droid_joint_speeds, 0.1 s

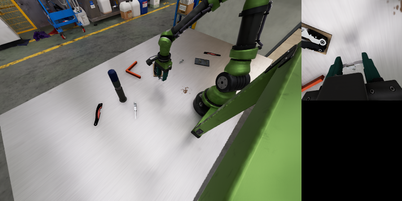R joints 35 23 52 125 -39 51 120, 321 65 70, -1 1 -100, -99 15 1, 47. Camera 29 451 532, 38 -38 -84, -70 -71 0

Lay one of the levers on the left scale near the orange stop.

[0.02, 0.16, -0.49, -0.30, 0.09, 0.02, 0.58, 0.60]
